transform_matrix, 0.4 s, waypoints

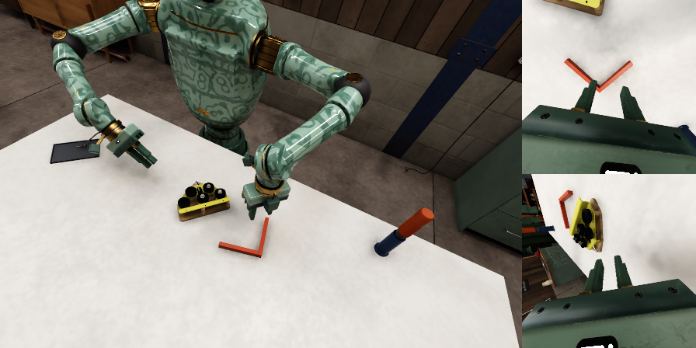R 491 29 89, -10 74 -66, 34 -60 -72, 21. L 497 435 132, 0 0 -100, -76 65 0, 43. Base. Camera 852 522 711, -63 -19 -75, -44 89 14
right matrix: 0.935 0.340 -0.103 0.491 0.299 -0.599 0.742 0.029 0.190 -0.725 -0.662 0.089; gripper: 0.021
left matrix: -0.650 -0.760 0.001 0.497 -0.760 0.650 -0.001 0.435 0.000 -0.002 -1.000 0.132; gripper: 0.043
base: 0.000 0.000 0.000

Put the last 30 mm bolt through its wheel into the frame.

right matrix: 0.994 0.003 -0.114 0.490 0.077 -0.755 0.651 -0.022 -0.084 -0.655 -0.751 0.087
left matrix: -0.651 -0.759 0.002 0.497 -0.759 0.651 -0.002 0.435 0.000 -0.003 -1.000 0.133
